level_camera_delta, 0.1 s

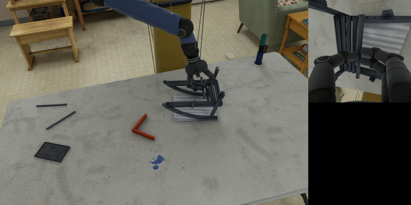R 194 894 1108, 28 96 -2, -96 28 4, 5, tips 0 -16 159, 15 12 160, -15 12 160. Base. Camera 1038, -5 66 75, 100 7 0

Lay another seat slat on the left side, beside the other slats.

R503506499501500501495t500505497i500495497m500496499
